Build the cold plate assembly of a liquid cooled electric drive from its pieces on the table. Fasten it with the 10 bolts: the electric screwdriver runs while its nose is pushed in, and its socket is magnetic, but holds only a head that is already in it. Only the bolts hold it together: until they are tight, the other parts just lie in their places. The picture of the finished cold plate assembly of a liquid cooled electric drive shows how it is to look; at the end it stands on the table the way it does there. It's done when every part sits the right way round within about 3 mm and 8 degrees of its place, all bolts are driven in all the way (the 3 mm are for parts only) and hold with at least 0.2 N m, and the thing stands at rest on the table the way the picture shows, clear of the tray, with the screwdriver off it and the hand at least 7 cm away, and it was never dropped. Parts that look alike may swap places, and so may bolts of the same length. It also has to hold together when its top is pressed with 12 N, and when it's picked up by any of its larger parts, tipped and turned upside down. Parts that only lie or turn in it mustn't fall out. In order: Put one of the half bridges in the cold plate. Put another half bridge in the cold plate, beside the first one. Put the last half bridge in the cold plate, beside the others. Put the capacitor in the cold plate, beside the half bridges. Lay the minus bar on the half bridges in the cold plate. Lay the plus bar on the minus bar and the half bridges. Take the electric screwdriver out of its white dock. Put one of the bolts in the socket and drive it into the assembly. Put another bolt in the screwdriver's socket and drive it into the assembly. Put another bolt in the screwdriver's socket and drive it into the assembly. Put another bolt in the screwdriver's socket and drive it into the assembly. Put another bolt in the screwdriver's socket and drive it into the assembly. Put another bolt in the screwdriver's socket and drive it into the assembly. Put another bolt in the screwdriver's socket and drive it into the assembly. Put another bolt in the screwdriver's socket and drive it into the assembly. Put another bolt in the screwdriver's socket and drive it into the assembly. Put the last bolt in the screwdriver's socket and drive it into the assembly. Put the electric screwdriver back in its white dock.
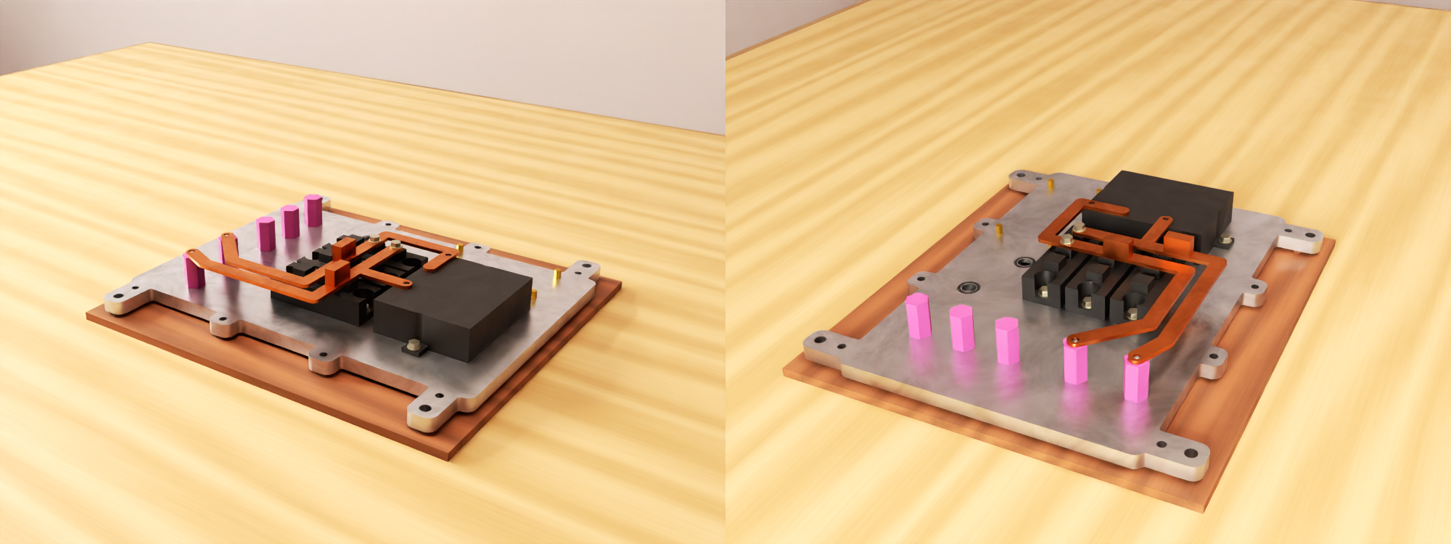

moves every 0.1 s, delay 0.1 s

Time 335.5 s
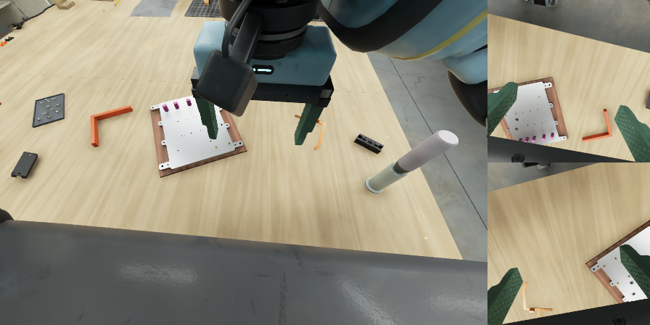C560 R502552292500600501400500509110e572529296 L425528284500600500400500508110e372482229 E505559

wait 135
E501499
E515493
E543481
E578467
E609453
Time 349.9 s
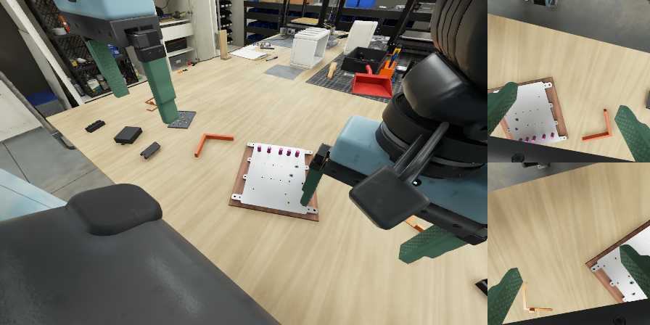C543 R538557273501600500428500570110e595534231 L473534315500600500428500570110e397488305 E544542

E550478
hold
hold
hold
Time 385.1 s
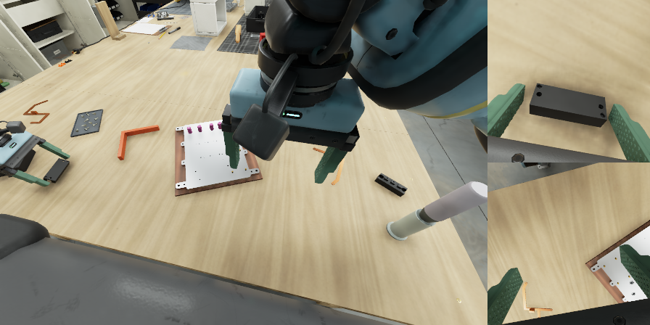C552 R509555290500600501402500521110e579532284 L350620336543590500501500400095e359550268 E512552

hold
hold
L500500500500500500473
hold
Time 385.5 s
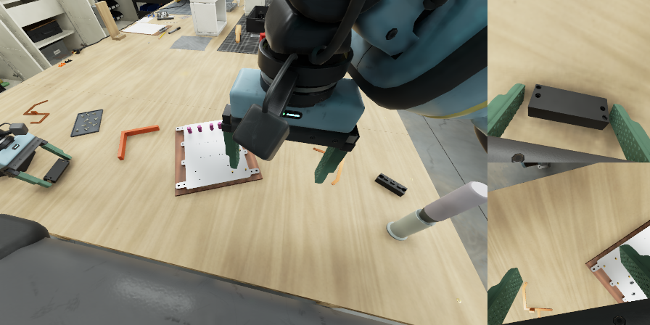C552 R509555290500600501402500521110e579532284 L350621336543590500501500400094e359550268 E512552

hold
hold
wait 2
L500499500
L500496500
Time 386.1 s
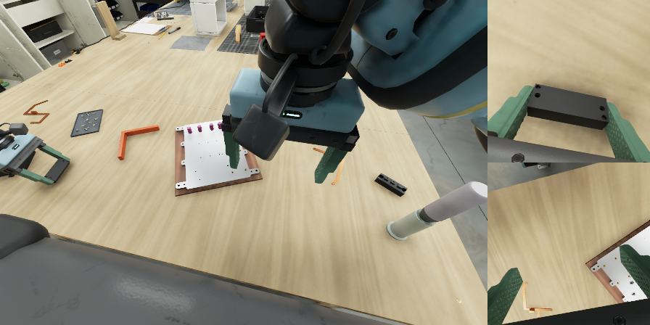C552 R509555290500600501402500521110e579532284 L350621336543590500501500400076e359550268 E512552

L500493499
L500492499
L500492500
hold
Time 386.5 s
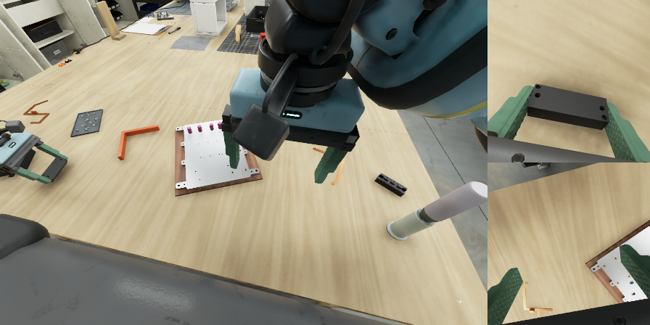C552 R509555290500600501402500521110e579532284 L350618336543590500501500400076e358549267 E512552

hold
L500500500
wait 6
L500495500
L500487500
L508483502500500503500
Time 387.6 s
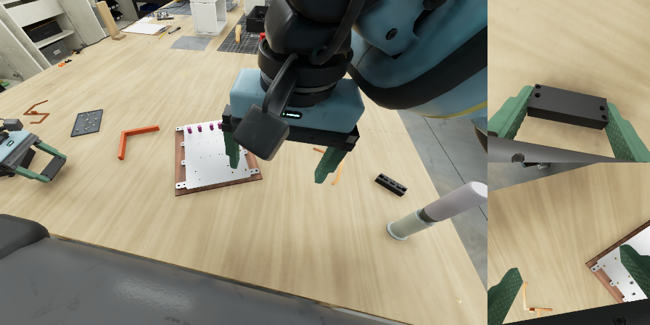C552 R509555290500600501402500521110e579532284 L350615336543590500501500400076e358548267 E512552

L522483505500500508500
L534488507500500513500
L542496508499500516500
L546500509499500518500
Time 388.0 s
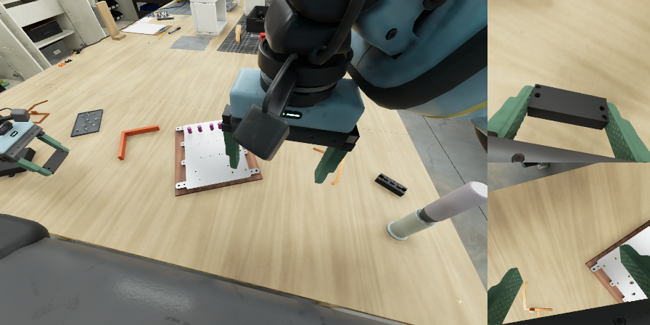C552 R509555290500600501402500521110e579532285 L360610338529596500501500400076e356545262 E512552

L549501510500500518500
L549500510500500518500
L548500510500500518500
L547500510500500519500
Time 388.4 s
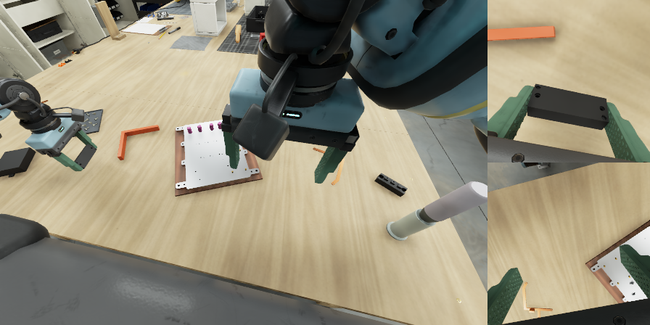C552 R509555290500600501402500521110e579532285 L381610342502600500501500400076e359547270 E512552

L548500510499500519500e525508539
L549500510499500518500
L548499510500500518500
L544504509500500517500
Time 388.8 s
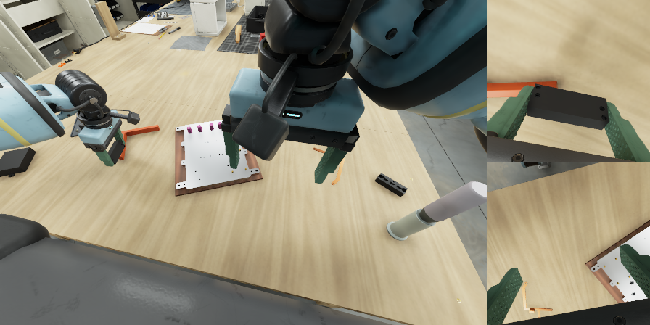C552 R509554290500600501402500521110e579532284 L405610347471596499501500400076e372551287 E512552

L537511509500500515500
L525517506500500510500
L512521502500500505500
L503519499
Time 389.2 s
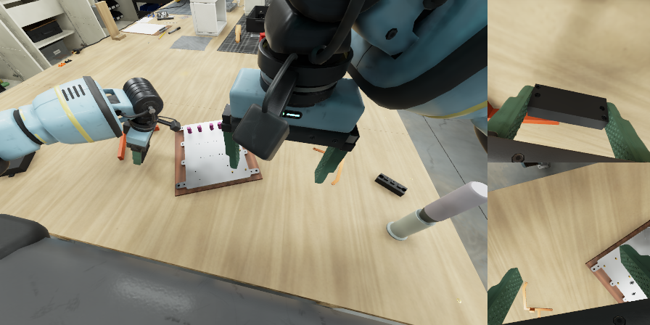C552 R509554290500600501402500521110e579532284 L416616349456590499501500400076e384556297 E512552

L500513499
L500508500
L500506500
L500504500
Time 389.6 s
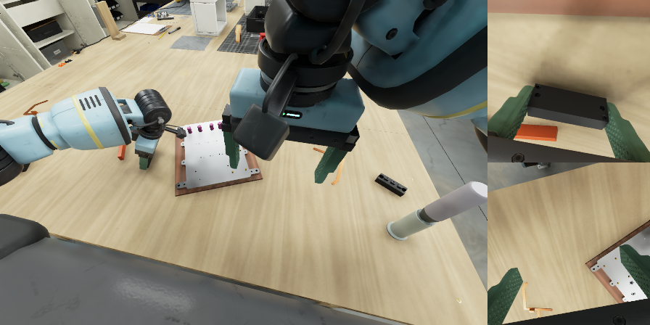C552 R509554290500600501402500521110e579532284 L416621349456590499501500400076e385558297 E512552

hold
hold
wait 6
L500500500500500500514
L500500500500500500508
